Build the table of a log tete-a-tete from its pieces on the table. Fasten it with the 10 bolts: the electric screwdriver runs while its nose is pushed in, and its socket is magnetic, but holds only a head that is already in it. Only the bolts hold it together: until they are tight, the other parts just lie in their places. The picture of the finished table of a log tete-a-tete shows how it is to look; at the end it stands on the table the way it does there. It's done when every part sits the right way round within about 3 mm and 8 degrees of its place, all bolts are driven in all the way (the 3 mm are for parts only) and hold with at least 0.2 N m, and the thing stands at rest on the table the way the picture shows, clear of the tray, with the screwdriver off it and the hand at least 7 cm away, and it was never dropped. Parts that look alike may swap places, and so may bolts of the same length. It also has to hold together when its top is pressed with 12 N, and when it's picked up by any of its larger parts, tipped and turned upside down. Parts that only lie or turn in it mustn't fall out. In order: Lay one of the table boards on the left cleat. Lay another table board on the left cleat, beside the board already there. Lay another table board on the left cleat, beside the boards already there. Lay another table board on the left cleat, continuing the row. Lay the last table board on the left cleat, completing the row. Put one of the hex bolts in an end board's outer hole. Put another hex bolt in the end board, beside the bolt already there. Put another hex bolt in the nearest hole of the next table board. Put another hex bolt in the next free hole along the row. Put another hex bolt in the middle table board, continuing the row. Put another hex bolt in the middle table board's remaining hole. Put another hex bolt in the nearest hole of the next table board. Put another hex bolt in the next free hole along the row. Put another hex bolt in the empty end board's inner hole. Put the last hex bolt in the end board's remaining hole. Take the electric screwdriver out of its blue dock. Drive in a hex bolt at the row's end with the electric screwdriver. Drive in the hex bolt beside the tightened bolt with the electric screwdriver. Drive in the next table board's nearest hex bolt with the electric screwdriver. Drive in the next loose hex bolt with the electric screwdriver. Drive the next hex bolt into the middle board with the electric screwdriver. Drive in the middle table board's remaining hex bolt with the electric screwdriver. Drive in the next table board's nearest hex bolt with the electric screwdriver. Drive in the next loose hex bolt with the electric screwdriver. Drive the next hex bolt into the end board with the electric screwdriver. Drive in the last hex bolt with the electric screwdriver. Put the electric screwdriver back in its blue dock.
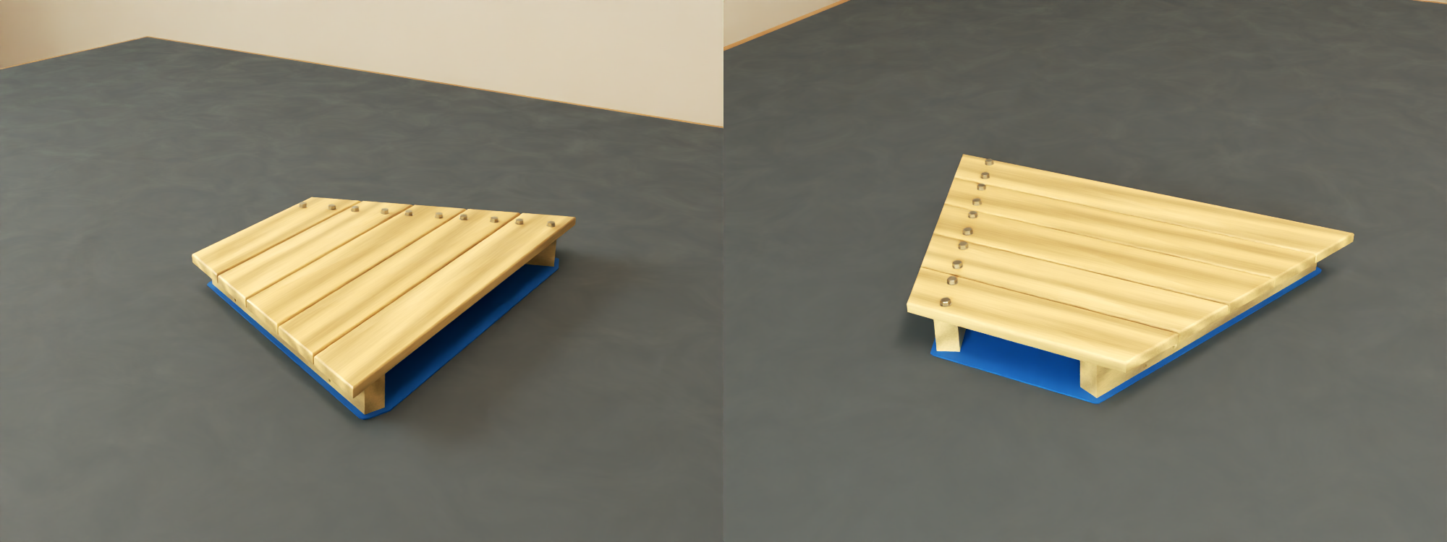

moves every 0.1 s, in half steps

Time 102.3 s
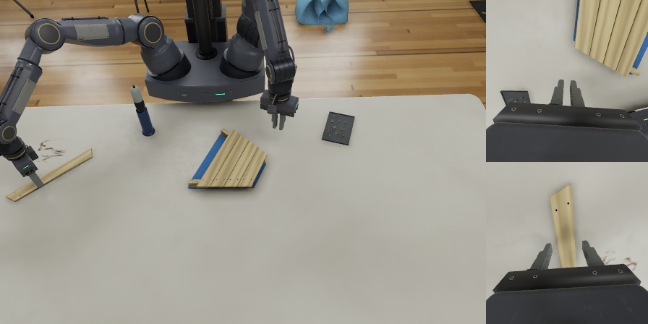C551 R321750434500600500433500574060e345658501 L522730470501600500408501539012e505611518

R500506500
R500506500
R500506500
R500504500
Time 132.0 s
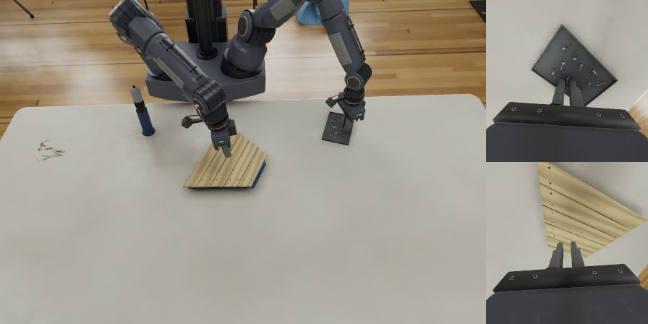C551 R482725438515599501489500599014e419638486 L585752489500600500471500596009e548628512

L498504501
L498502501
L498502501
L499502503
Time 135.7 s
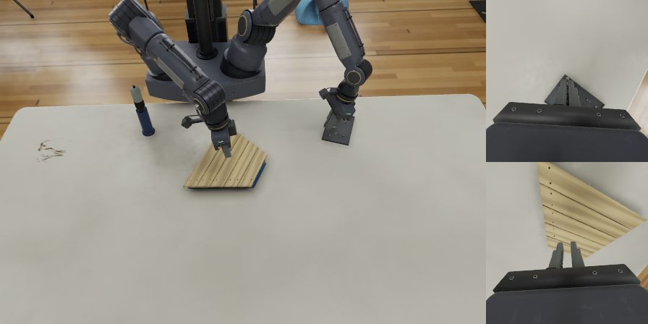C551 R482725438515599501489500599014e419638486 L563740478470595497476495597002e546623517

L401492449492504542500
L401492447490504543500
L401492447490504543500
L401490445490504543500
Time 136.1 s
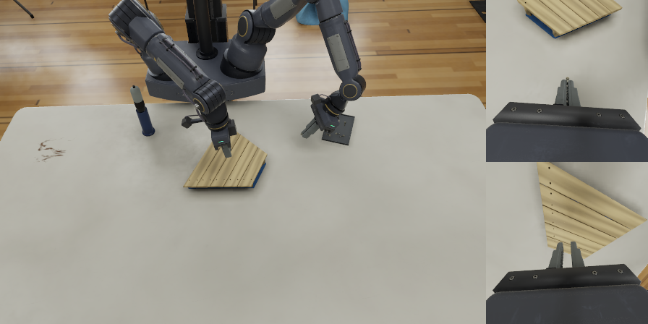C551 R482725438515599501489500599014e419638486 L542739467441581494481493598002e549629512

L404488447490504543500
L407486448490504543500
L406486447490504543500
L406488447489502541500
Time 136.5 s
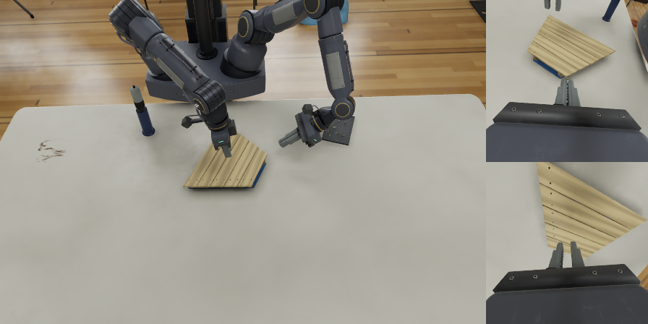C551 R482725438515599501489500599014e419638486 L524736457421561492486494599002e552638505

L405488449489502541500
L409486452489502541500
L409484452488502539500
L408486455489500537500
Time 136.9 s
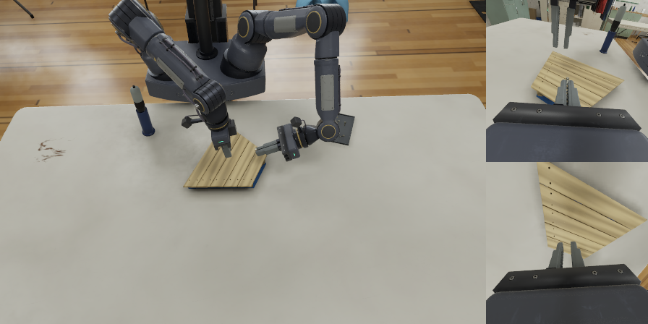C551 R482725438515599501489500599014e419638486 L504734446406533491489497599002e554650497

L410488460491500531500
L417492468494500523500
L429498480496500511500
L445502488497500504500
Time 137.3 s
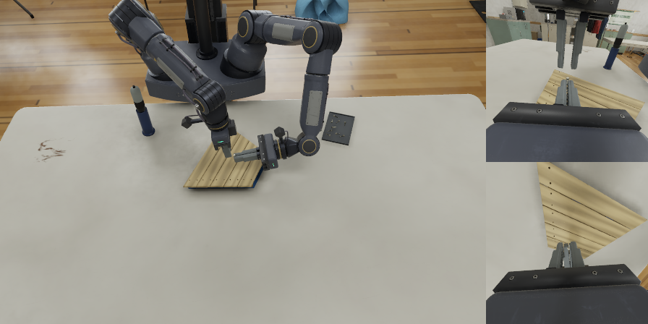C551 R482725438515599501489500599014e419638486 L485732439402516490490500600002e552659490

L464504496
L477504498
hold
hold
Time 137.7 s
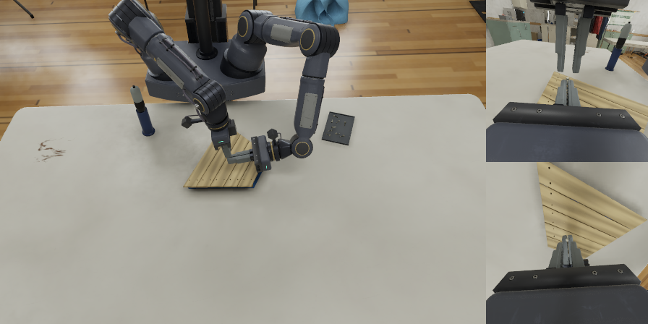C551 R482725438515599501489500599014e419638486 L481733439402516490490500600002e550660488

hold
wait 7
R499500503
R499504503
R499506503
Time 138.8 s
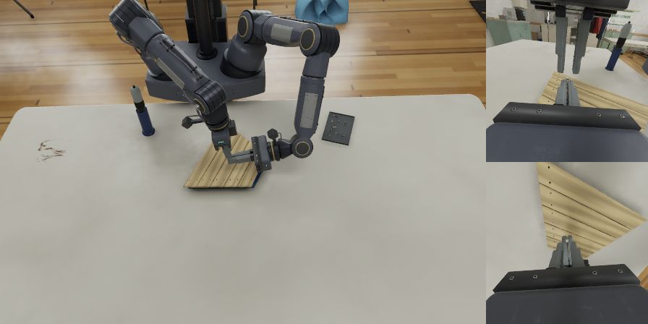C551 R482726438515599501489500599014e419638486 L481733439402516490490500600002e550660489

R499508503
R499508503
R499508503
R498506501
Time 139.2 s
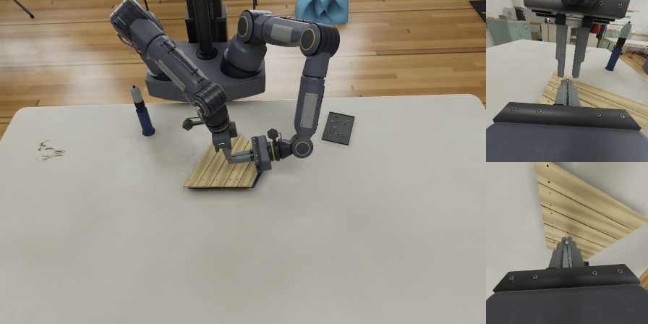C551 R482728438515599501489500599014e419638486 L481733439402516490490500600002e550660488

R498506501
R498504501
R499504503
R499504503
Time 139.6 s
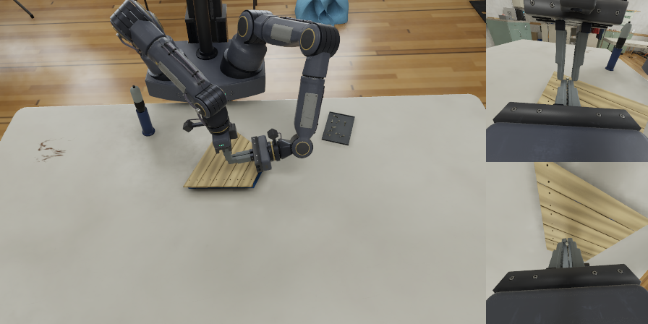C551 R482729438515599501489500599014e420639485 L481733439402516490490500600002e550660488

R499504503
hold
R499502503
R499502503
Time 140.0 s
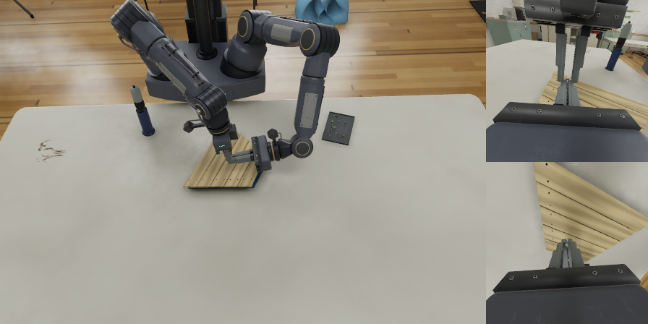C551 R483730438515599501489500599014e420639485 L481733439402516490490500600002e550660489

R498504501
hold
R498502501
R499502503
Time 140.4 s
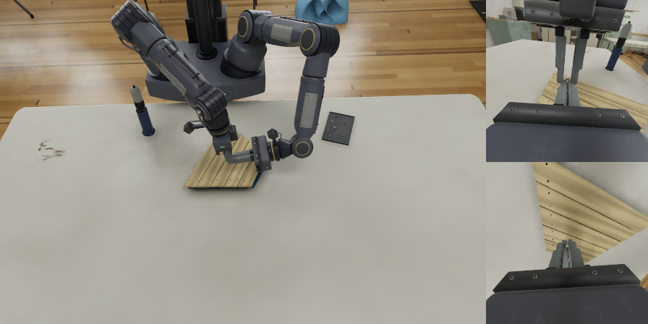C551 R483731438515599501489500599014e420640485 L481733439402516490490500599002e550660488

R499504503
R498498501
hold
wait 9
R499496503
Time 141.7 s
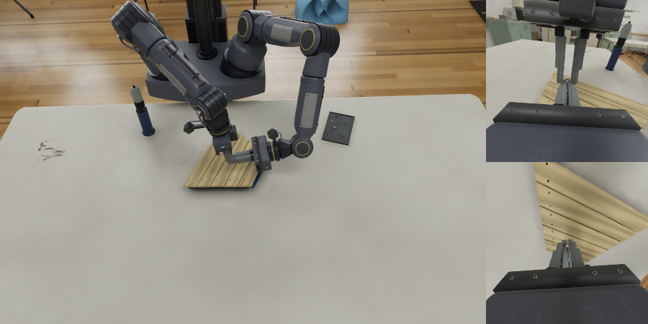C551 R483731438515599501489500599014e420640485 L481733438402516490490500599002e550660488

R497494504
R497492504500500500486
R496494502
hold
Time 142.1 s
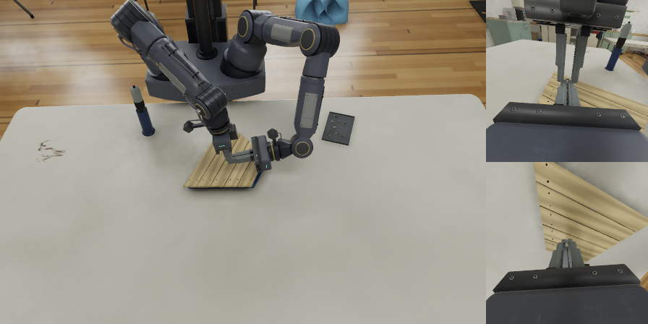C551 R482730438515599501489500599014e420639485 L481733439402516490490500600002e550660488

hold
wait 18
L499498503500500500515
L499498503500500500508
hold
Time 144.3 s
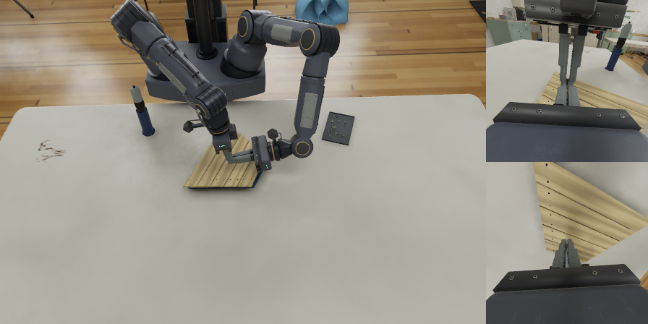C551 R482730438515599502489500599006e420640485 L481733439402516490490500599002e550660489

R498498501
hold
hold
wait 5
L503498501
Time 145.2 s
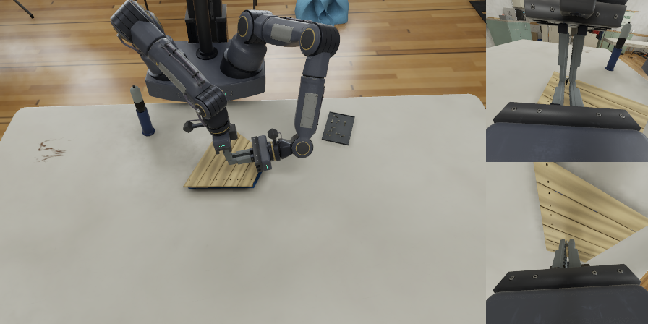C551 R482730438515599501489500599006e420639485 L481733439402516490490500599009e550660489

L510498502
L523496506499500498500
L537492511
R491500500 L552492519492502493500
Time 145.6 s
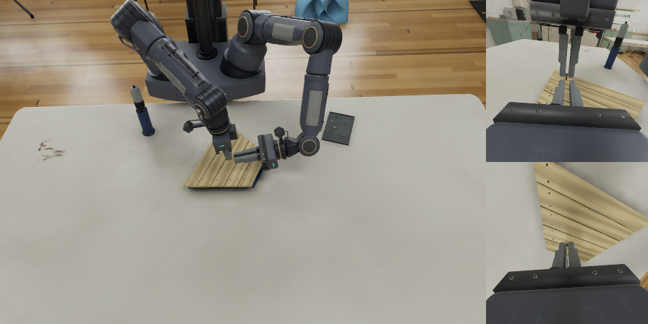C551 R482730438515599501489500599006e420639485 L488732440402517490490501600009e552659490

R480502496 L564496526483504484500
R463506489 L573500537470508472500
R449510483 L580506547463512463500
R437512482 L586508555458518456500
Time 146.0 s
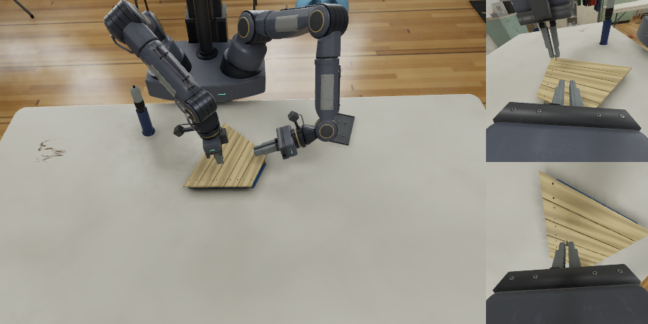C551 R474732435515599501489500599006e415639485 L505733448407536490500525597009e556650498

R433512482 L590510558457524454500
R430510481 L591510557456528453500
R429510480 L591508557458530452500
R433512482 L591508557461534453500
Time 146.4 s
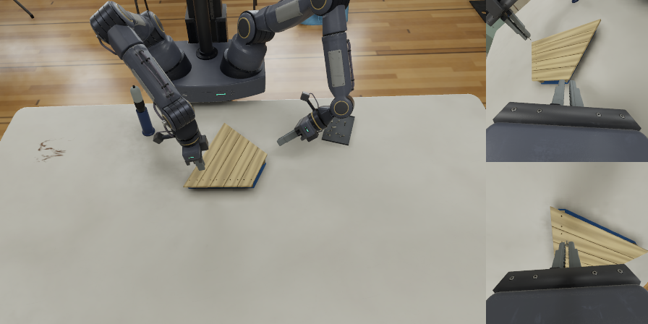C551 R459735432515599501489500599006e406639484 L525736459422562492531550581009e557638509

R438514484 L592508559463538454500
R453518486 L595506560468542454500
R469522491 L595504560470544454500
R485520496 L594506558473546455500
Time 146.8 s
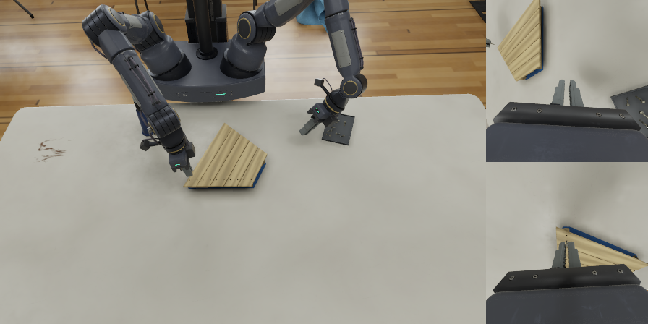C551 R451739429515599502489500599006e401641483 L546737471444583495569550552009e556630519

R494514501 L594506558478548455500
R497508504 L594506558481550454500
L594504558485552456500
L592504559488554459500
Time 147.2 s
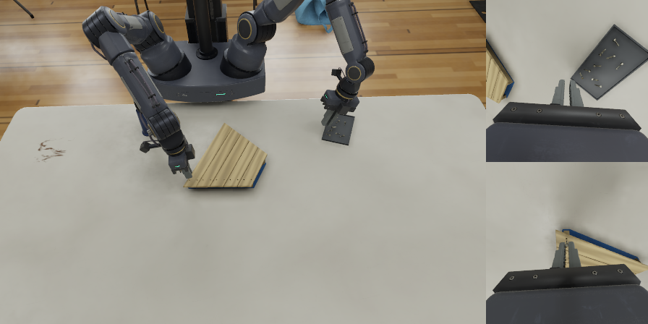C551 R450741429515599501489500599006e401642482 L564739481468595497593532519009e554624527

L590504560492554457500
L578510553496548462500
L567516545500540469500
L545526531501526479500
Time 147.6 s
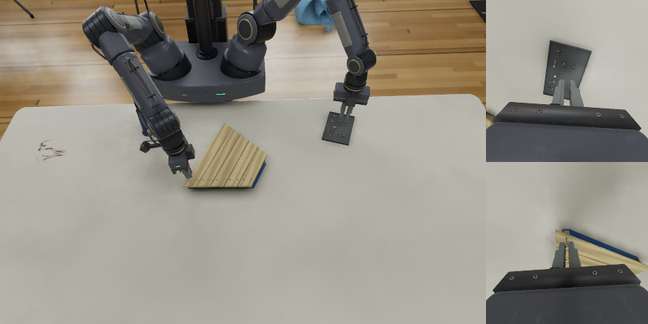C551 R450740429515599501489500599006e401642482 L584742493496600500598504480009e553622531

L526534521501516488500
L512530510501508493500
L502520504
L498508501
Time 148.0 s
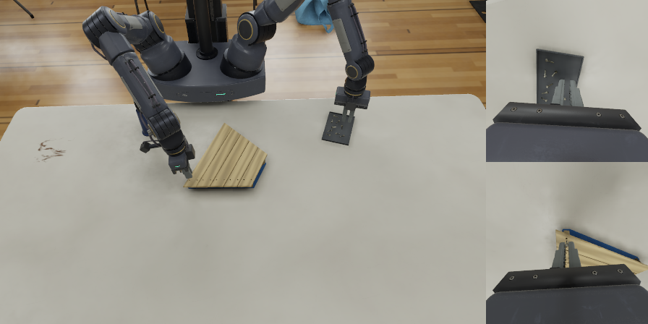C551 R450741429515599501489500599006e401642482 L586747495500600500597500475009e556625529

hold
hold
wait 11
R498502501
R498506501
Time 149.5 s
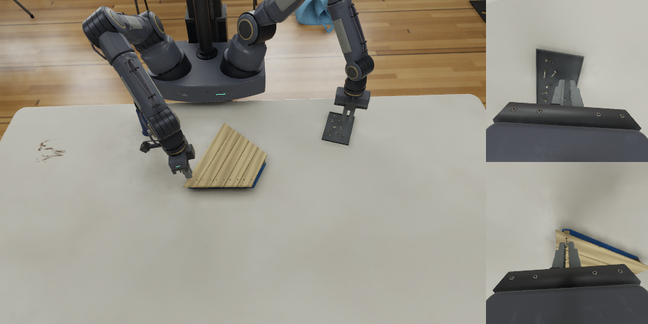C551 R450741429515599501489500599006e401642482 L586748495500600500597500475009e556625528

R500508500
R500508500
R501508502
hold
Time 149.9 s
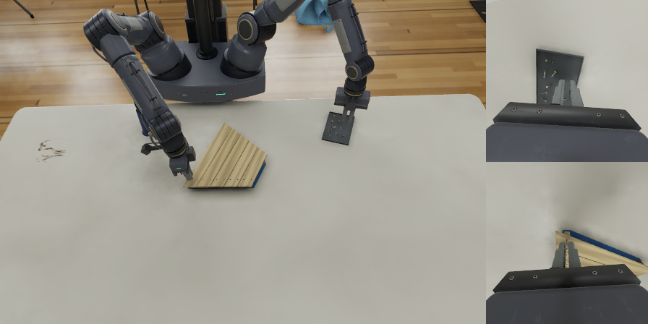C551 R451743429515599501489500599006e401643481 L586748494500600500597500475009e556625528

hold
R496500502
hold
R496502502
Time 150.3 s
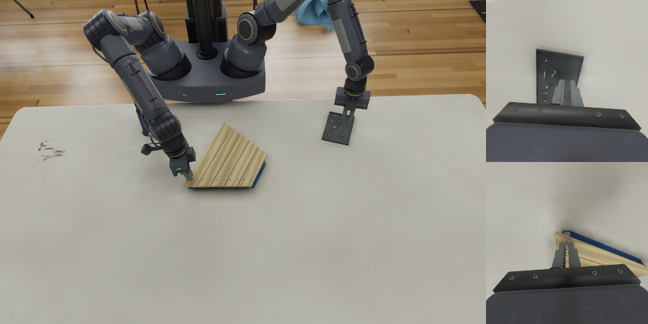C551 R451743429515599501489500599006e401644481 L586748495500600500597500475009e556625528

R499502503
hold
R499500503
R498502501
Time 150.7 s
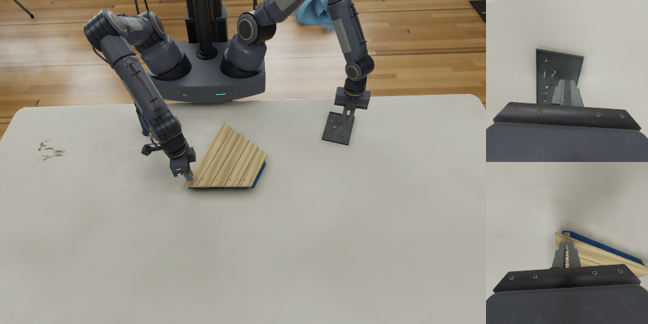C551 R451744429515599501489500599006e401644481 L586748494500600500597500475009e556625528

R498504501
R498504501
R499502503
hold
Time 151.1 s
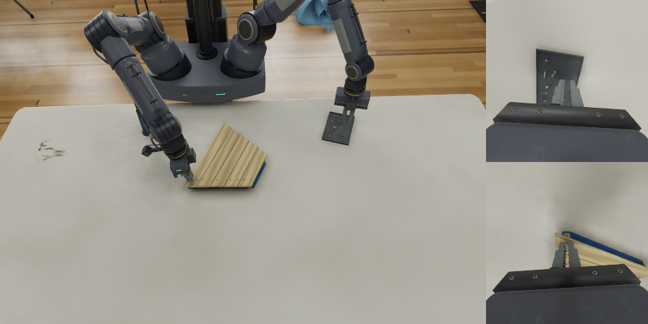C551 R451745429515599501489500599006e401644481 L586748494500600500597500475009e556625528

hold
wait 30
L497498504500496500503
L496498504500490500500
L493498508500480500500
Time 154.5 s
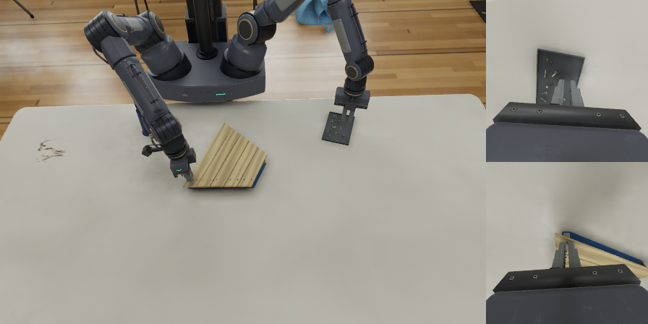C551 R451745429515599501489500599006e401644481 L586748495500600501597500477010e556625528

L489498514500466500500
L486498521500450500500
L483496524500438500500
L484496526500432500500
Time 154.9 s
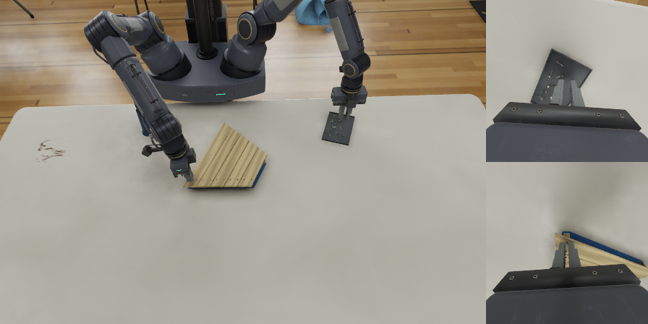C551 R451745429515599501489500599006e401644481 L583748498500600501599500512012e553623528

L482498527500428500500
L481498525500432500500
L484496522500442500500
L488496515500456500500
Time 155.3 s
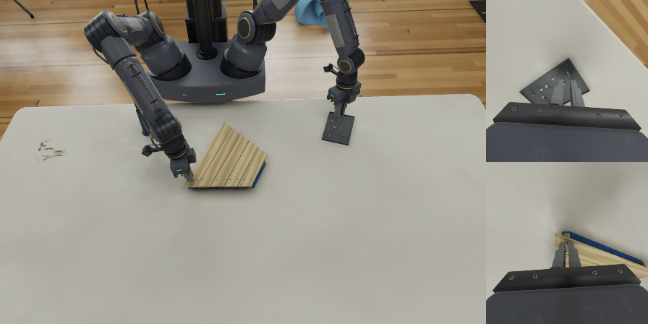C551 R451745429515599501489500599006e401644481 L580747503500600500582500558012e550621528

L490498512500470500500
L495498507500482500500
hold
hold
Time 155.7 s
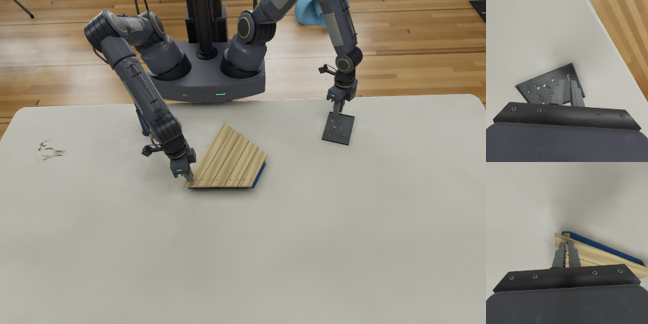C551 R451745429515599501489500599006e401644481 L579747505500600500572500570012e549620528

L499498503
hold
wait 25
L499502503
L501506502
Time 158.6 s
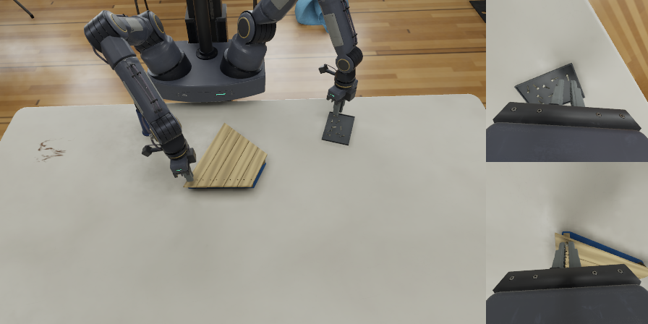C551 R451745429515599501489500599006e401644481 L579748505500600500572500569012e549620528

L501508502
L500508500
L500508500
L500508500
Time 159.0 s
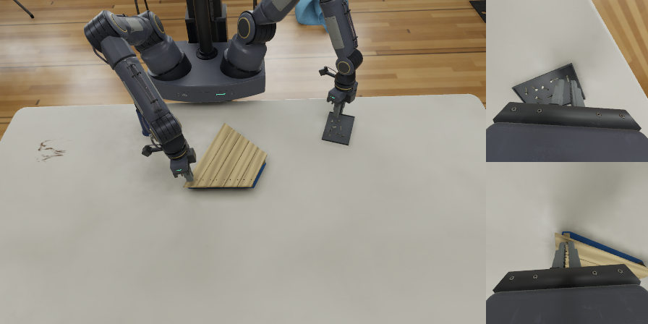C551 R451745429515599501489500599006e401644481 L580750505500600500572500569012e551622527

L501506502
L501506502
L499508503
L499508503
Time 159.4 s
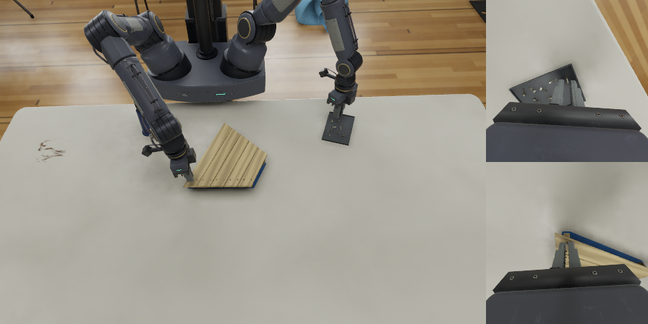C551 R451745429515599501489500599006e401644481 L580752505500600500572500570012e552623526

L498508501
L498506501
L498504501
L498502501
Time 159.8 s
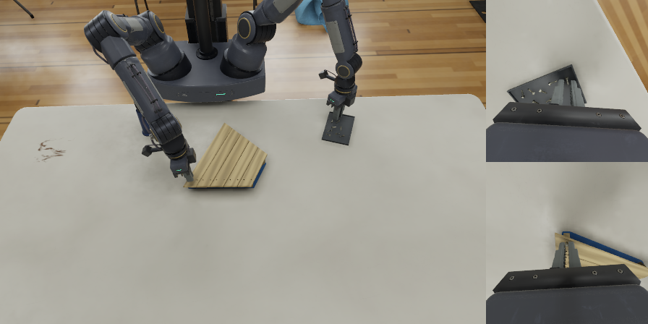C551 R451745429515599501489500599006e401644481 L580754505500600500572500569012e553624525

hold
L499502503
L499502503
L499502503
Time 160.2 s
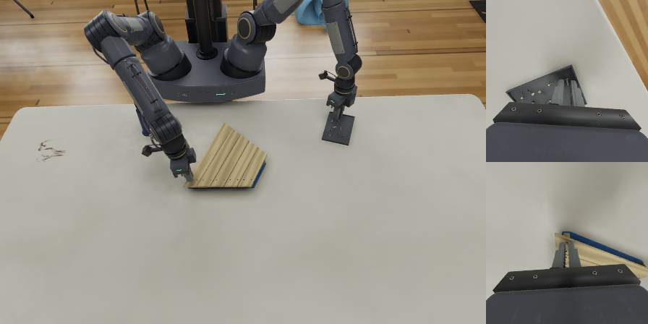C551 R451745429515599501489500599006e401644481 L580754505500600500572500569012e553624524

L499502503
L498498501
hold
hold
L499498503
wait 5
R498498501500500500514 L498498501500500500488
R498498501500500500503
hold
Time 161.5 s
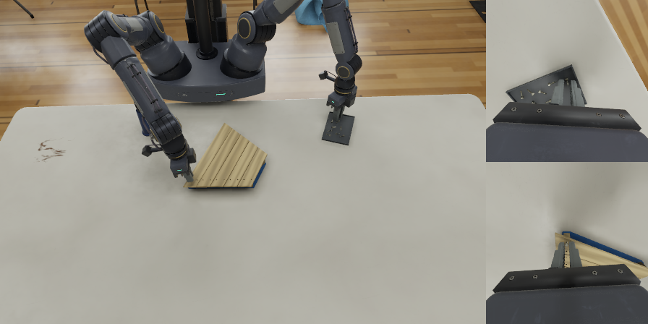C551 R451745429514599501489500599016e402644481 L580754505500600500572500569012e553625524

L499498503
hold
hold
hold
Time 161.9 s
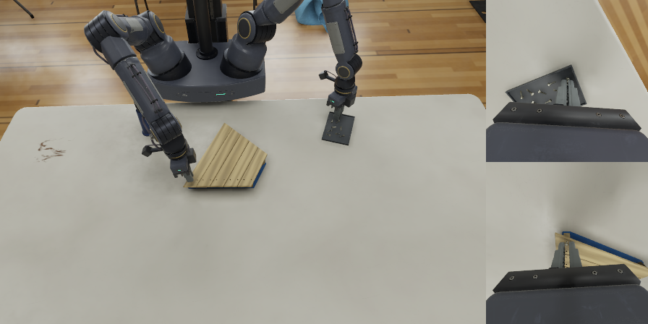C551 R451745429514599501489500599008e402644481 L580754505500600500572500569002e553625524

hold
hold
hold
L498496501
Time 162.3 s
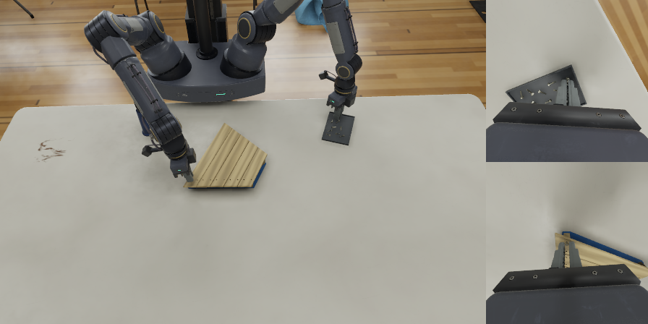C551 R451745429514599501489500599008e401644481 L580754505500600500572500569002e553625524

R499494503 L498488501
R499486503 L497476499
R497474504 L495462498
R502462504500500500506 L487452493500498504500
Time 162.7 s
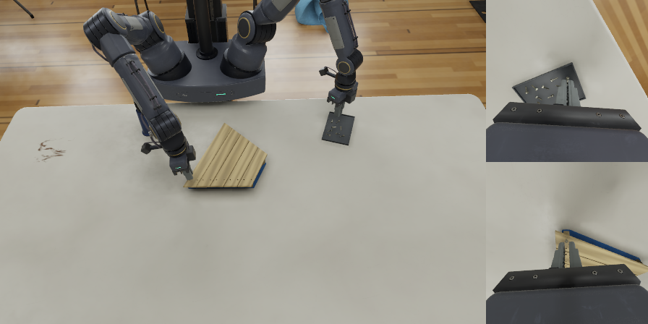C551 R451741429514599501489500599008e401643482 L580748504499600500572500570002e550622527

R517452507 L473454482499492512500
R535450512 L456462466497486521500
R554454518 L435476450497480530500
R571462525 L417486441498478537500
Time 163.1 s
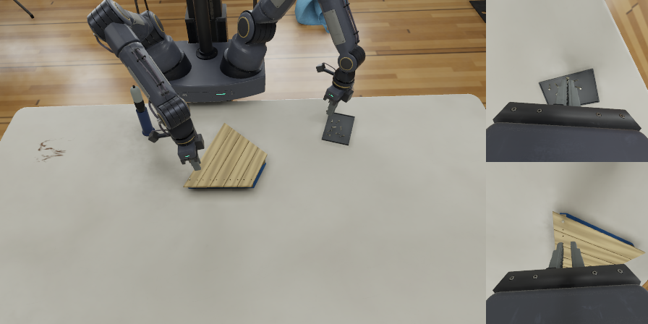C551 R460731432514599501489500599014e405638484 L568742496482598499562513578002e548619529

R582468530 L410490436500476540500
R585474531 L410490436503476541500
R578478530 L411490435504476543500
R562482525 L413490434506476544500
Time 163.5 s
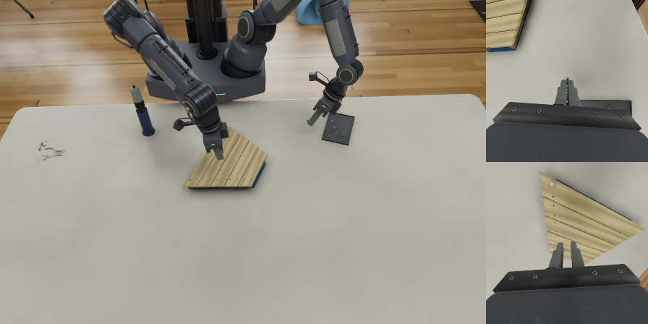C551 R478726437514599502489500599014e415637486 L549740482453588496541526588002e550623523

R539488516 L412488432508476543500
R520494508 L412486432508478543500
L410486431511480544500
L410488431512480546500
